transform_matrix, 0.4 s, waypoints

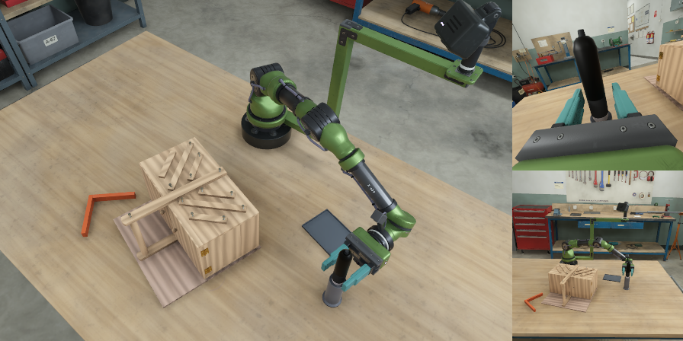R 371 488 896, 98 -21 0, -21 -98 0, 52. Camera 813 622 1745, -50 -41 -76, -63 77 0
matrix: 0.000 -0.211 0.978 0.371 -0.002 -0.978 -0.211 0.488 1.000 -0.002 0.000 0.896; gripper: 0.052

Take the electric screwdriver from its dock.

matrix: -0.001 -0.210 0.978 0.382 -0.002 -0.978 -0.210 0.487 1.000 -0.002 0.000 0.896
